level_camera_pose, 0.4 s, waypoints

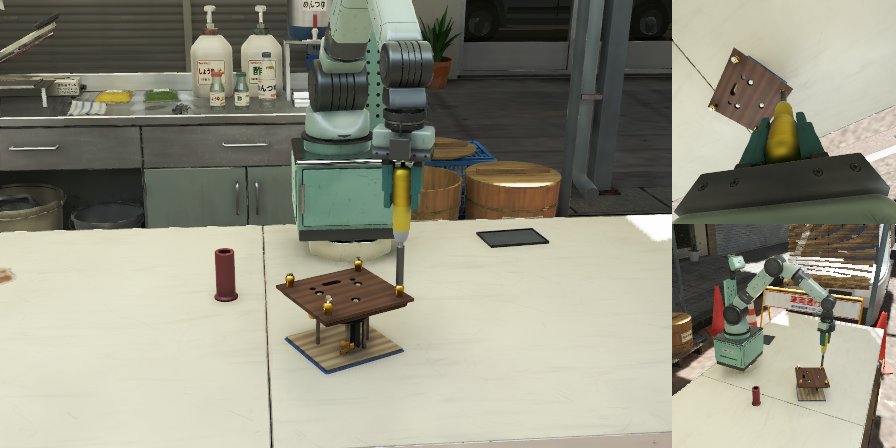R 112 425 1333, 0 100 -1, 97 0 -24, 34. Camera 707, 0 33 94, 100 -1 0
R528606583500600499597500476034

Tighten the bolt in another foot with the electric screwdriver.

R528608583500600498597500476000
